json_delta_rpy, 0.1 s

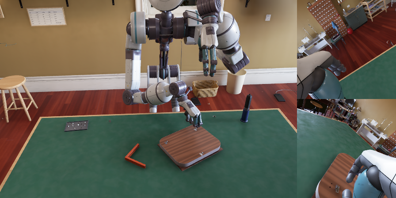R 595 131 836, 8 5 -100, 85 51 9, 8, tips 24 38 133, 26 79 136, 9 55 93. L 810 109 1339, 0 0 -100, -100 0 0, 119, tips 21 14 152, 30 -130 154, 6 -130 154. Base. Camera 1793 -144 1795, -85 0 -53, 2 100 -3

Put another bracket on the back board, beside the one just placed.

{"right": {"position": {"x": 0.1, "y": 0.2, "z": 2.2}}}
